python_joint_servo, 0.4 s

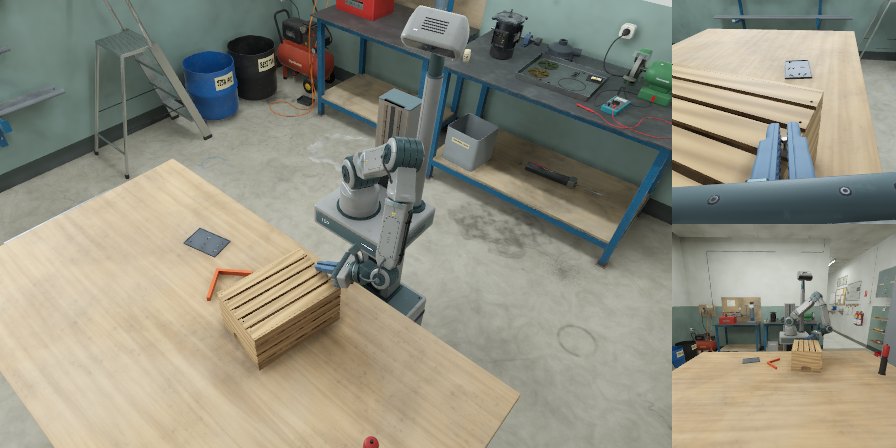R joints -63 43 -18 117 -46 77 -27, 408 123 180, 24 -92 -30, -96 -26 4, 6. Torso joints 507. Base. Camera 1187 840 1351, -56 -47 -68, -66 75 2
arm.servo_j([-1.093, 0.742, -0.307, 2.049, -0.805, 1.346, -0.471])
arm.gripper.move(0.006)
torso.move(0.507)
base.move(0.000, 0.000, 0.000)

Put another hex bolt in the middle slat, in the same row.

arm.servo_j([-1.093, 0.750, -0.306, 2.050, -0.806, 1.341, -0.465])
arm.gripper.move(0.000)
